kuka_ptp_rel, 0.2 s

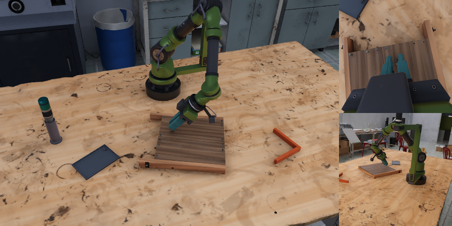R joints -47 38 -46 113 -26 67 104, 328 -56 73, -24 -55 -80, -92 40 0, 15. Camera 1163 -335 857, -74 23 -64, 30 95 0

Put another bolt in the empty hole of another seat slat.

PTP_REL {A1 -0.21, A2 2.62, A3 0.20, A4 -1.63, A5 -0.56, A6 2.30, A7 0.51}
GRIP(12.0)
